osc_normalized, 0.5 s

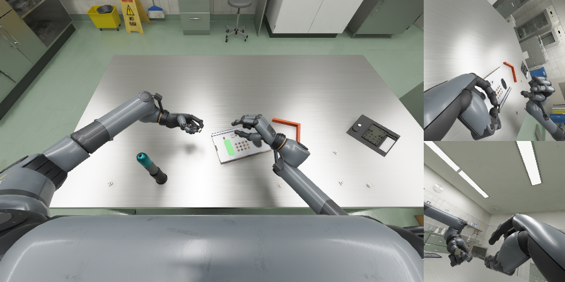R 457 -95 162, 35 84 -42, 46 24 85, 11, tips 16 27 124, 25 66 125, 6 44 75, -13 40 67. L 467 49 122, -67 -74 -6, -65 55 53, 0, tips 17 -36 108, 25 -56 109, 6 -45 64, -14 -43 56. Base. Head 0 60. Camera 117 0 649, 50 0 -87, 0 -100 0

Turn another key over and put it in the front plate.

[-0.017, 0.019, 0.036, 0.124, -0.013, -0.084, 0.75, 0.000, 0.000, 0.000, 0.000, 0.000, 0.000, 0.000, 0.000, 0.000, 0.000, 0.000, 0.000, 0.014, -0.246, 0.079, -0.175, 0.338, 0.227, 1.00, 0.000, 0.000, 0.000, 0.000, 0.000, 0.000, 0.000, 0.000, 0.000, 0.000, 0.000, 0.000, 0.000, 0.000, 0.000, 0.000, 0.000]
